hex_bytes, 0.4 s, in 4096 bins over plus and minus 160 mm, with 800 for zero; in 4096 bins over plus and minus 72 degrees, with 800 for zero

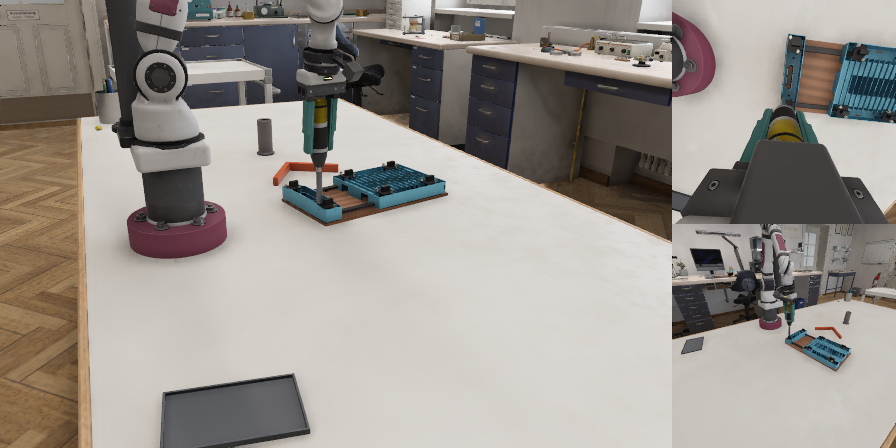R -33 275 1061, -6 99 9, 82 0 57, 33. Camera 1186, 0 38 93, 100 0 0

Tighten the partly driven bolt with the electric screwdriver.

807806809800800800FD4
